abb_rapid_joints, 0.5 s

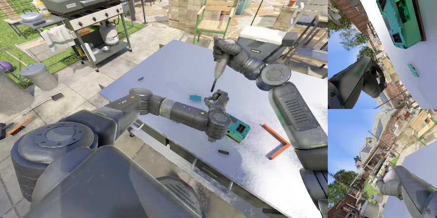R joints 65 8 -52 77 109 -28 41, 536 177 376, -38 92 9, 92 38 2, 0, tips 36 64 102, 20 35 74, 5 36 75, -9 29 70, -21 27 69. L joints 60 22 -82 109 -15 -100 5, 532 114 150, 55 78 -30, -80 60 7, 0, tips 18 -41 107, 19 -54 108, 7 -43 72, -10 -41 64, -21 -40 58. Torso joints 266. Base. Head 36 50. Camera 87 45 588, 48 38 -79, 58 -81 -4
T_ROB_R: MoveAbsJ [65.4,8.4,-52.2,77.4,109.0,-28.2,41.0], vmax, fine, tool0;
T_ROB_R: g_MoveTo 0.0;
T_ROB_R: Set_thumb [35.9,64.1,102.4];
T_ROB_R: Set_index [19.6,35.3,73.7];
T_ROB_R: Set_middle [5.3,35.6,74.9];
T_ROB_R: Set_ring [-8.9,29.0,70.5];
T_ROB_R: Set_little [-21.3,27.4,69.2];
T_ROB_L: MoveAbsJ [60.1,22.0,-81.7,109.0,-14.9,-100.0,5.1], vmax, fine, tool0;
T_ROB_L: g_MoveTo 0.0;
T_ROB_L: Set_thumb [17.8,-40.6,106.7];
T_ROB_L: Set_index [18.8,-53.5,108.2];
T_ROB_L: Set_middle [6.7,-43.4,71.5];
T_ROB_L: Set_ring [-9.6,-40.9,63.8];
T_ROB_L: Set_little [-21.4,-39.9,57.6];
Set_torso [266.2];
Set_base [0.0,0.0,0.0];
Set_head [35.6,49.7];

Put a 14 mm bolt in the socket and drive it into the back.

T_ROB_R: MoveAbsJ [63.8,8.8,-51.9,78.1,109.0,-28.5,39.6], vmax, fine, tool0;
T_ROB_R: Set_thumb [33.9,74.1,96.5];
T_ROB_R: Set_index [18.7,44.1,51.7];
T_ROB_R: Set_middle [4.8,40.7,50.9];
T_ROB_R: Set_ring [-9.9,39.4,45.9];
T_ROB_R: Set_little [-23.1,39.5,44.3];
T_ROB_L: MoveAbsJ [60.2,21.9,-81.8,109.0,-15.0,-100.0,4.8], vmax, fine, tool0;
T_ROB_L: Set_thumb [18.1,-41.5,106.4];
T_ROB_L: Set_index [18.9,-52.7,107.8];
T_ROB_L: Set_middle [6.6,-43.5,71.8];
T_ROB_L: Set_ring [-9.6,-40.9,63.9];
Set_base [0.1,-0.1,0.0];
